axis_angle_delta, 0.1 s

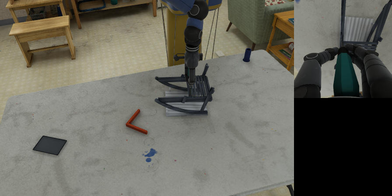R 901 -318 240, -2 1 -100, -97 24 2, 17, tips 0 -23 176, 15 15 177, -15 18 177. Base. Camera 1864 -687 1038, -74 11 -66, 20 98 -7

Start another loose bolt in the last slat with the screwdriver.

position: 0.0 -0.1 -0.4; rotation: 0.90 0.43 0.02 0.2; gripper: 0.3; thumb: 0.0 2.1 -0.9; index: 0.0 -1.6 -0.7; middle: 0.0 -1.7 -0.7
base: 0.0 0.0 0.0
